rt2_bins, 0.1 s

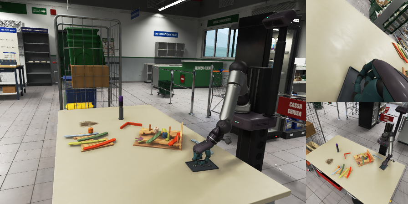R 570 287 18, 4 -1 -100, 98 -20 4, 0, tips 18 40 105, 19 53 107, 7 45 63, -10 43 56, -22 42 51. Base. Camera 1191 1121 573, -37 -90 -22, -93 38 3

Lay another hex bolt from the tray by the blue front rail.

0 127 127 129 127 128 128 255 128 128 128 128 128 128 128 128 128 128 128 128 128 128 128 128 128 128
